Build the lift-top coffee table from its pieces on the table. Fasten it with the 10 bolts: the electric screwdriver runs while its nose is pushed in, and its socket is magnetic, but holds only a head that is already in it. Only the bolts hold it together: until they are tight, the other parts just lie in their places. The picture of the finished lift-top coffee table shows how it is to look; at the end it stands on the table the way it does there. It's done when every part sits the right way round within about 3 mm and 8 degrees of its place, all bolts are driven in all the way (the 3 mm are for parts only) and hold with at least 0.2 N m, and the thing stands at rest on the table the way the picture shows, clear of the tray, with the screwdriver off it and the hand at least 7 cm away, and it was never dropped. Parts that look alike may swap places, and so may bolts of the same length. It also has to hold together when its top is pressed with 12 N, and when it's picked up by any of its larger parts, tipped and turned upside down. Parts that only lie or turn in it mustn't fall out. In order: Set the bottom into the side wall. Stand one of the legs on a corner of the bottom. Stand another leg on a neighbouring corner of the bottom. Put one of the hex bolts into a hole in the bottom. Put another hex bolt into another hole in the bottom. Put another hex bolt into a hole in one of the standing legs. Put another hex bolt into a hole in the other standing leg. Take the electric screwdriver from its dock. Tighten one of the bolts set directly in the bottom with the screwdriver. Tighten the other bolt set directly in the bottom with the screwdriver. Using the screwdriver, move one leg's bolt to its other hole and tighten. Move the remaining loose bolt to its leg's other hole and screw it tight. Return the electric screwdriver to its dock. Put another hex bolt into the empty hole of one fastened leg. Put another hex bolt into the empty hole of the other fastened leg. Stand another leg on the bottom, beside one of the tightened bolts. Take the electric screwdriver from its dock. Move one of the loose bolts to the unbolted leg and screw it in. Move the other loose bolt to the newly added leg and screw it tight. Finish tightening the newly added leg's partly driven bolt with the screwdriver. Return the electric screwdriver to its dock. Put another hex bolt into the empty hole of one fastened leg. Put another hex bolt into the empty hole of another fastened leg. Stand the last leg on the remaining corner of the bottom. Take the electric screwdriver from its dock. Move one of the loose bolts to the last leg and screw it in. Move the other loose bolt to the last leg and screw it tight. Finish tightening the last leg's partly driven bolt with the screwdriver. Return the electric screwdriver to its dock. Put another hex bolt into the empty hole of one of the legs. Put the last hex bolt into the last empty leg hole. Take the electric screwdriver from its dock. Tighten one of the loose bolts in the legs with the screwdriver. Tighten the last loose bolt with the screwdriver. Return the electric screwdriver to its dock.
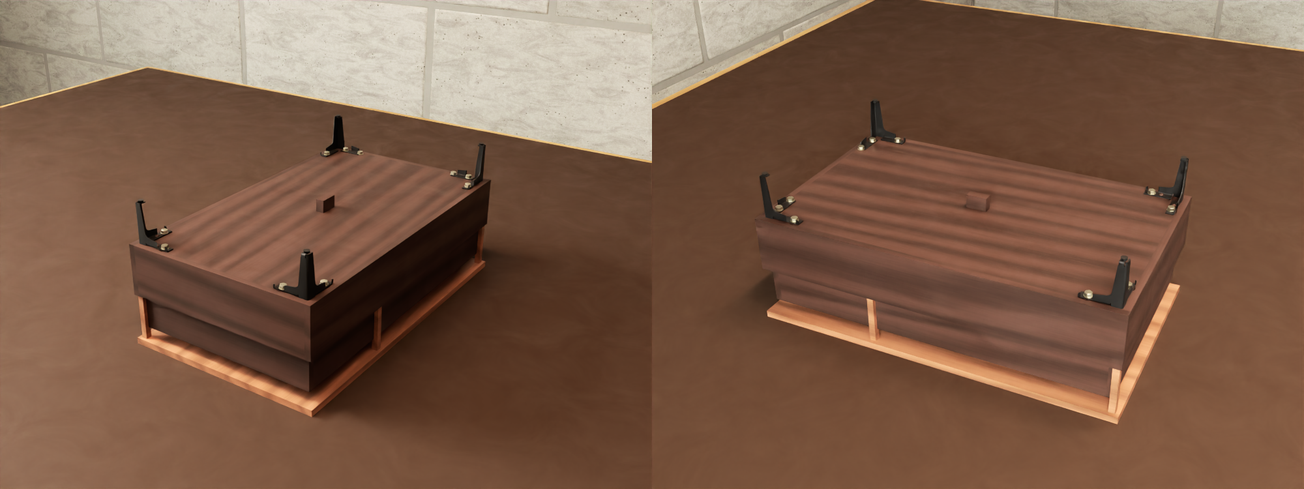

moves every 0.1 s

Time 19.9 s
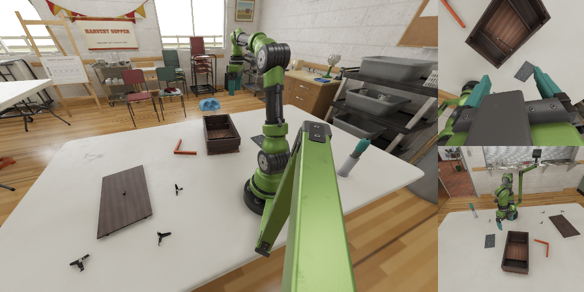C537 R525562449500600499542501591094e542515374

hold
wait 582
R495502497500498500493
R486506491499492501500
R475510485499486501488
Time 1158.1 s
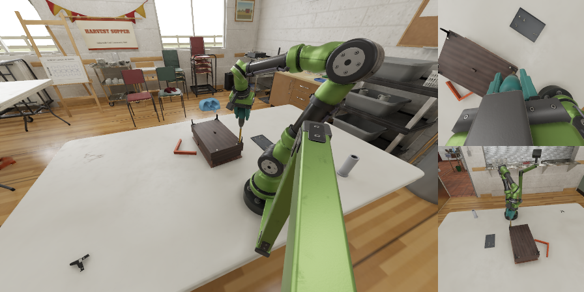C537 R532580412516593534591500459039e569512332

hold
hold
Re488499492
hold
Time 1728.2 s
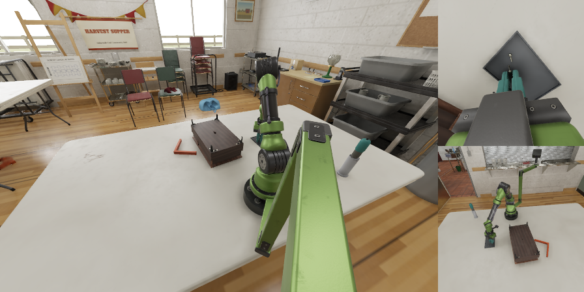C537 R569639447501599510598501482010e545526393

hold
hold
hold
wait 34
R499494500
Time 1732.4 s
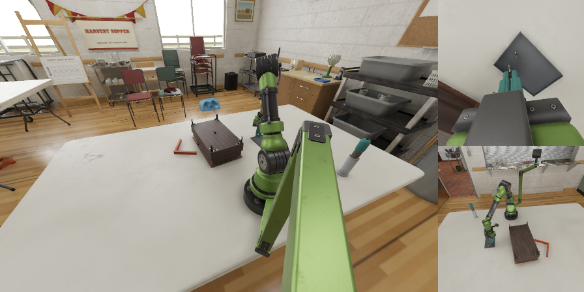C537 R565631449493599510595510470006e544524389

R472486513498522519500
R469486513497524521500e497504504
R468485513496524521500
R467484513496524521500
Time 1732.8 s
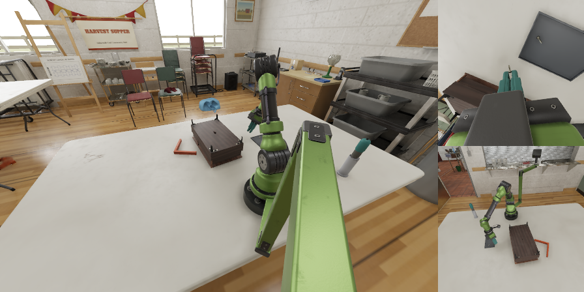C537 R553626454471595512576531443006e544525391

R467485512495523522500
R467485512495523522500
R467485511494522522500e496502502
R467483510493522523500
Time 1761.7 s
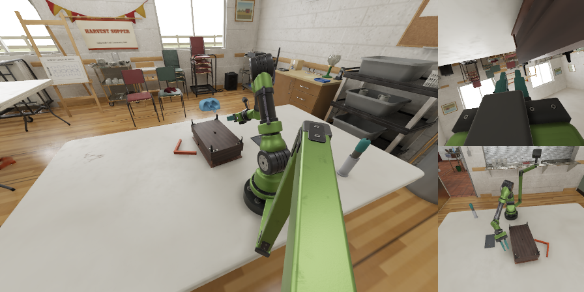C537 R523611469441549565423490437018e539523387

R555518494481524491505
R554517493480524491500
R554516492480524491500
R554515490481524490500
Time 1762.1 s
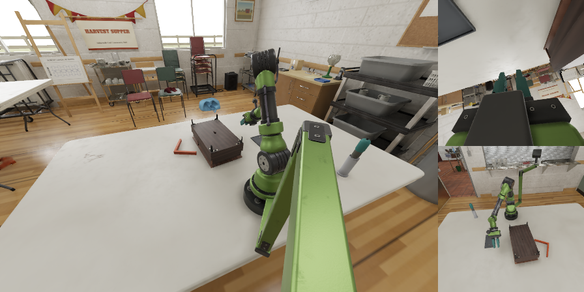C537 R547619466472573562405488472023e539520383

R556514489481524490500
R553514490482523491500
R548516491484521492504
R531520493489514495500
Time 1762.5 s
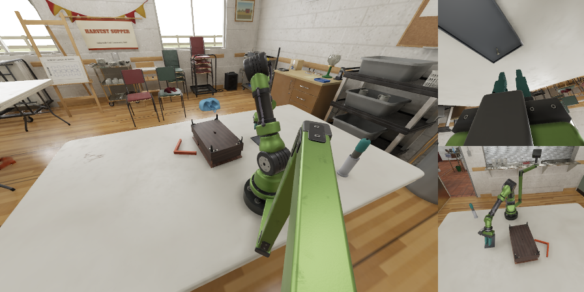C537 R567624462499588547400497503023e534524387

R513523497495506498500
R503517499
R500507500500501500497
hold
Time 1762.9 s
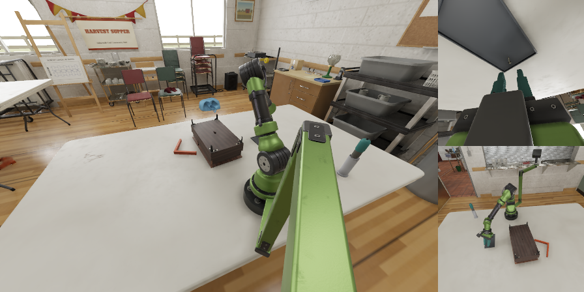C537 R573632461506591541401501512027e532528392

hold
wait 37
R500500500500500500490
R500504500499500500500
R500509499499500499486
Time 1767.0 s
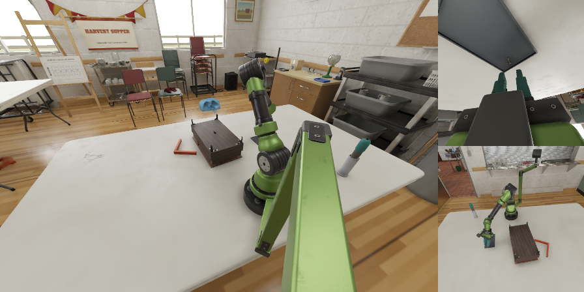C537 R573632461506591541401501513024e532529393

R499512499499500499500
R499512499
R499511500
R500509500
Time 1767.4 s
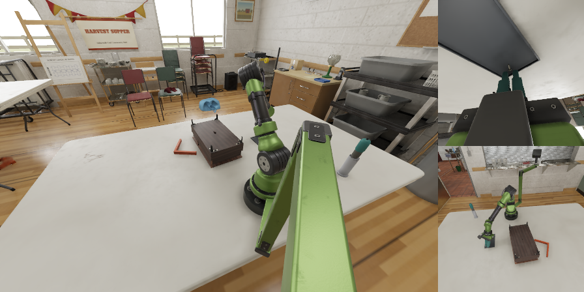C537 R572637461506592539401502513010e532531395

R500506500
hold
hold
hold
Re495503501
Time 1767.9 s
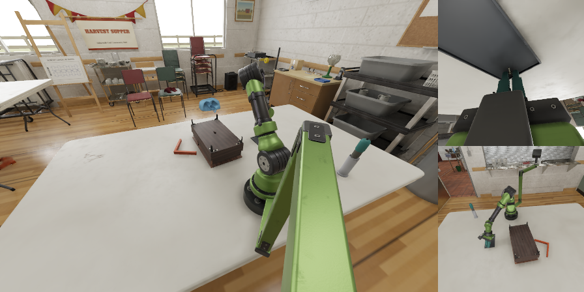C537 R572638461506592539401502513010e533532396

hold
hold
hold
R500500500499500500490
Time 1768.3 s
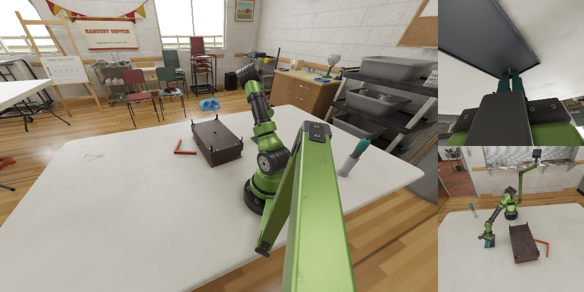C537 R572638461506592539401502513010e531532396

hold
R500500500500500500500
hold
hold
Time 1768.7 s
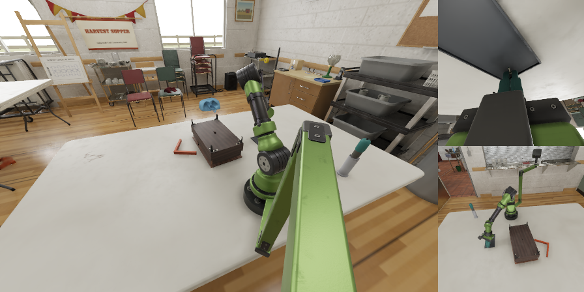C537 R572638461506592539401502513006e531532396

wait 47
R501496499
R501490498
R503491494
R506498489
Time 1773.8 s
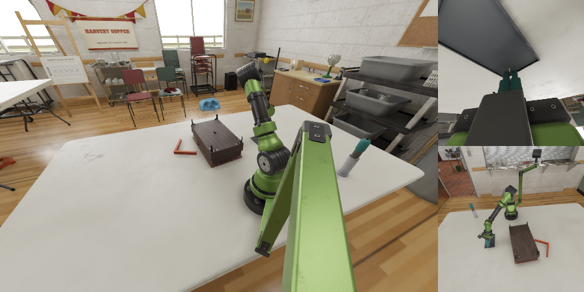C537 R573636459506592539401502512006e531531394

R506502490
R502501495
hold
hold
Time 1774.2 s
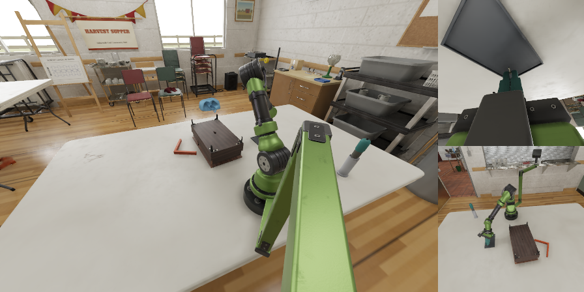C537 R574636457506592539401502512006e533529394

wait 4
R500501500
R500503500
R500505500
R501506501499500499500
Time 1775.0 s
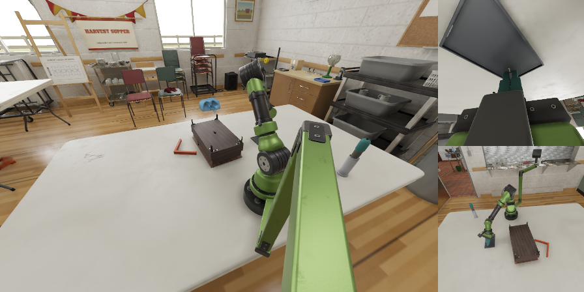C537 R574637457506592539401502512006e533530394

R501505501
hold
R500501500500500500514
R500500500500500500504
hold
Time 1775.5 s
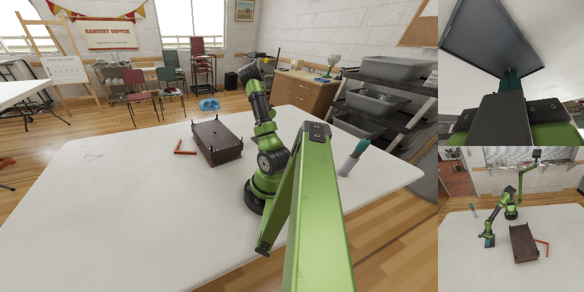C537 R574638457507592538401502512006e532531395

hold
hold
hold
hold
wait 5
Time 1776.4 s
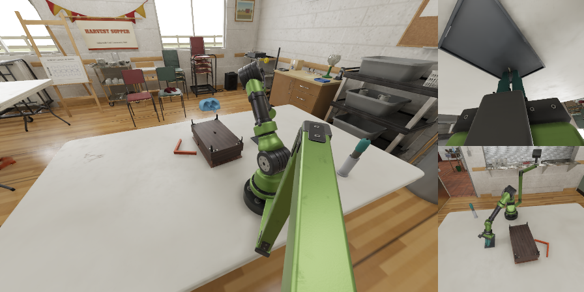C537 R574638457507592538401502513010e532531395

Re496502501
hold
hold
hold
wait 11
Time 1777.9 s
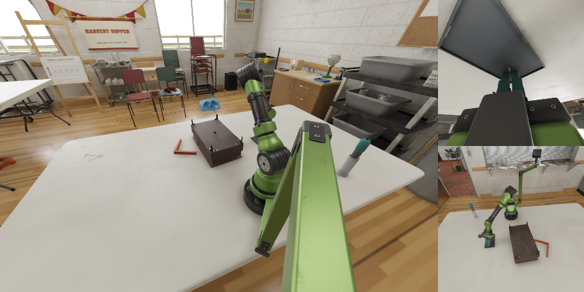C537 R574638457507592538401503513010e531531395

R498499501499499501505
R494496503497498503500
R488494506494496506508
R483498506487494509500
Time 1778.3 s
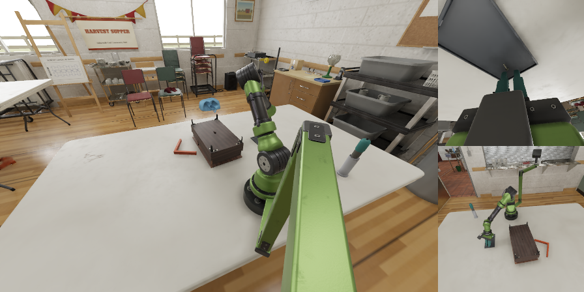C537 R571637459499595532400497508018e531532396

R484501504480494509510
R496498499475497505500
R509492494474501499500
R517489493479504495500
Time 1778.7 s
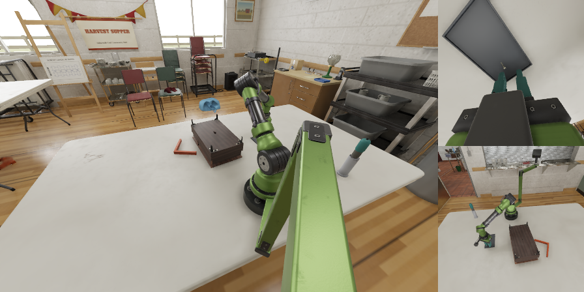C537 R570635458495600497400495508024e531542404

R518490495486504494500
R511494497493503496500
hold
hold
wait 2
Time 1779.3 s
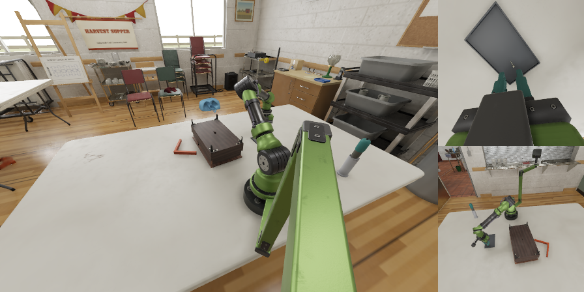C537 R574633457499599488401501512024e532545407

hold
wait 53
R499492500499496500500
R498482499499490500500
R496485499499483501500
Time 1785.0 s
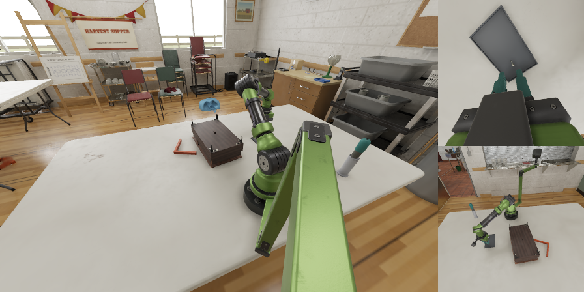C537 R574629457500599487400501505024e532543406

R494496500500477501500
R494508501500478500500
R495518501501483500500
R498516500501490500500
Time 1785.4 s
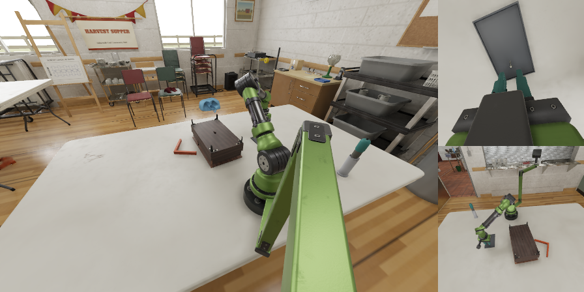C537 R572632457503599488404500473024e532542405

R499507500
hold
hold
R500500500
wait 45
R500501500500500500489
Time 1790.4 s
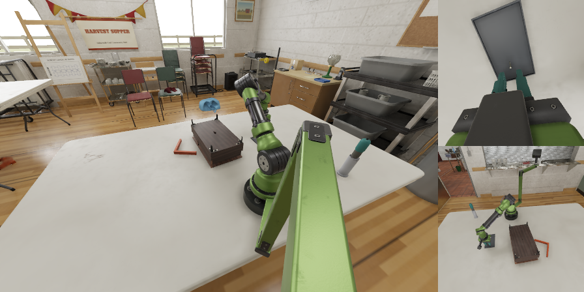C537 R571633457504599488404500472024e531543405

R500505500
R500509499501500501486
R500511499
R500511500501501501500
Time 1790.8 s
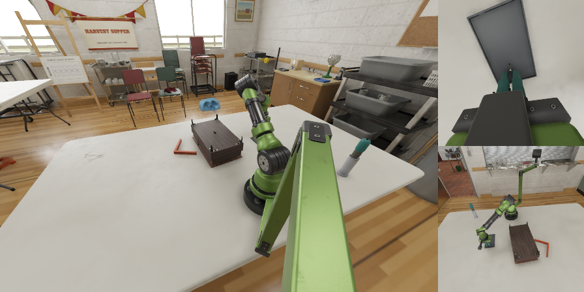C537 R571637457503599489404500472010e532544406

R500509500
R500507500
R500504500
hold
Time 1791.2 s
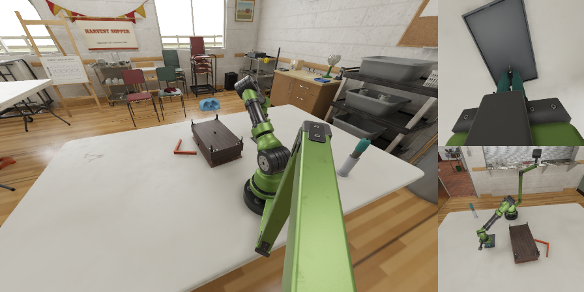C537 R571639457502599490404499473010e532545407

hold
hold
hold
hold
hold
R500500500500500500490
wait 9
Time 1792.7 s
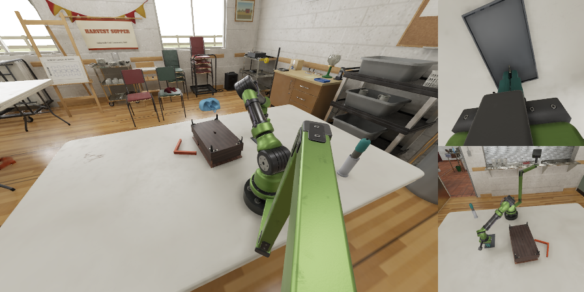C537 R571639457502599490404499473006e532545407

Re496503500
hold
hold
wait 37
R499492500
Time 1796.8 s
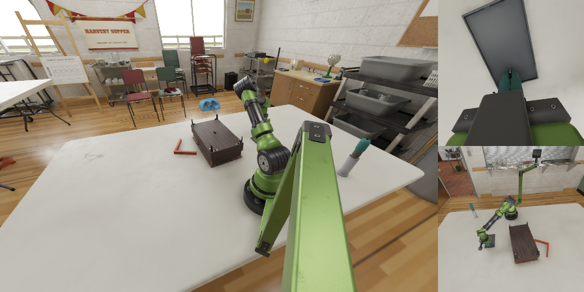C537 R571639457502599490404499473006e531546407

R498480500
R491471502502498503500
R481468505505495506500
R470467509507493510500
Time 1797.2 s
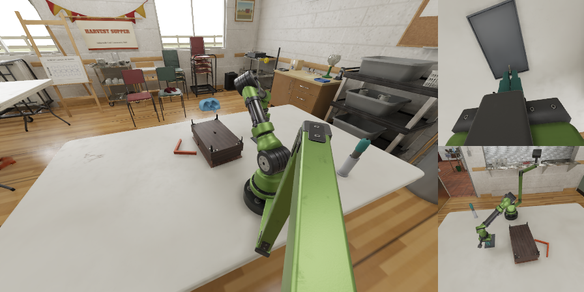C537 R569630458500600492404497470006e531539402

R462465512508491512500
R457466512510491513500
R454470510511491514500
R452473507512491514500
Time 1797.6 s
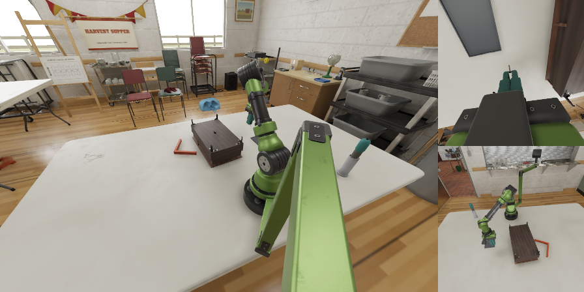C537 R549614463480598507412485456006e532529393

R450475506512491514500
R449476505513491513500
R448478504514492512500
R447480502515493512500
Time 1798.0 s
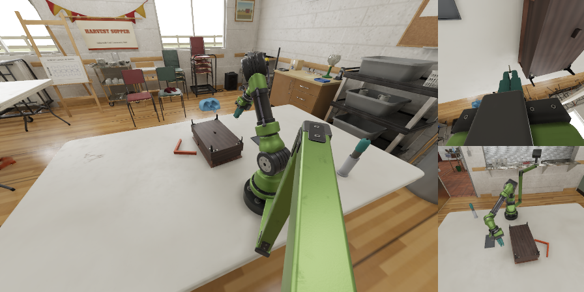C537 R527604465460589521422479441006e532522384

R447483500515494512500
R446485497515494512500
R446486495516495511500
R447488492516496511500
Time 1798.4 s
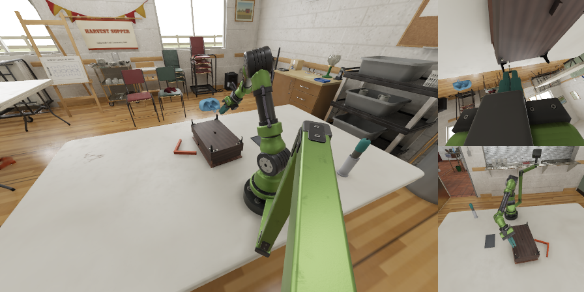C537 R507598464445576534430481431006e533518375

R448492489516497510500
R449495486516499510500
R450497484516500509500
R454501483515501508500
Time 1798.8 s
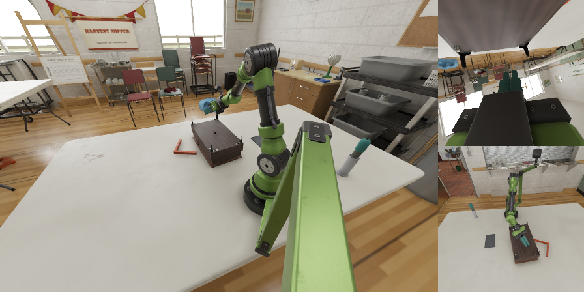C537 R482595459433555550435490424006e532516370

R456506483514501507500
R459511483513502507500e467510496
R462516484512502506500
R473519488510502504500
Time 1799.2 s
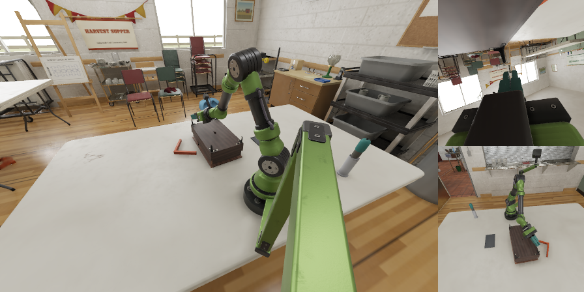C537 R463599451430538560434498425006e520519368

R487522494505502502500
R497519498
hold
R500502501
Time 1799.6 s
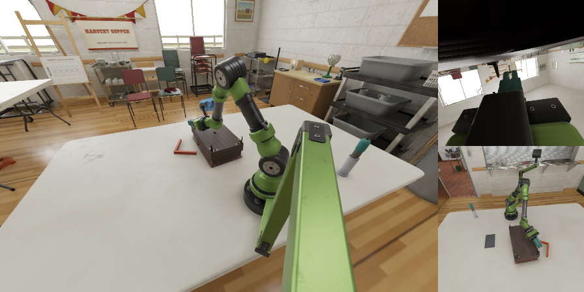C537 R460607449430534563433500426006e512524370

hold
R500500500
hold
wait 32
R501500501
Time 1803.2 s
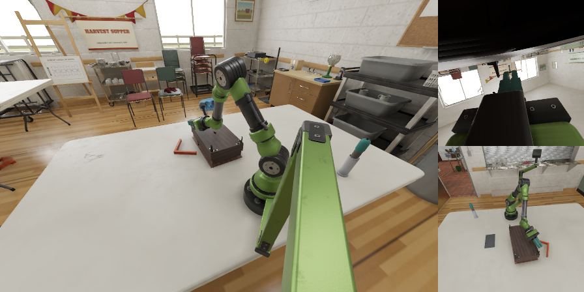C537 R460607449430534563433500426006e512524370

R505501506
R509503511
R510505511499500501500
R508505508
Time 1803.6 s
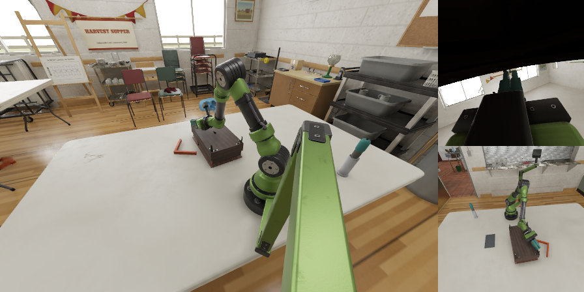C537 R464608453430534563433499426006e512525373

R504504504
hold
hold
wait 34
R500499500501499500500
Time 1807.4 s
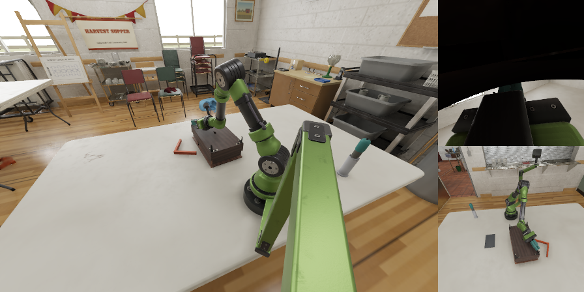C537 R464609454430534563433499426006e512526374

R500499500502499501500
R500501500
R500503500
R500503500
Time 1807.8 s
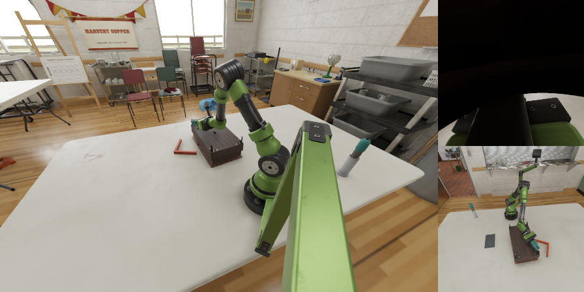C537 R464609454429532563434500425006e511527374

R500503500
R500503500
R500503500
R500503499
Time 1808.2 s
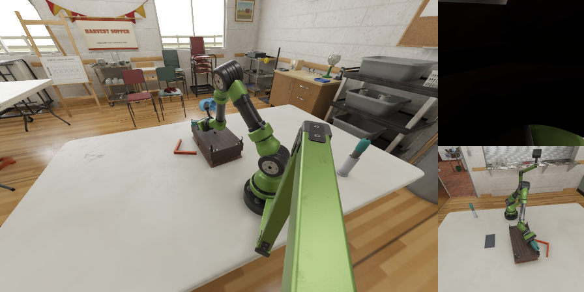C537 R464610454429532563434500425006e511527375

R500502500
R500503500
R500503500
hold
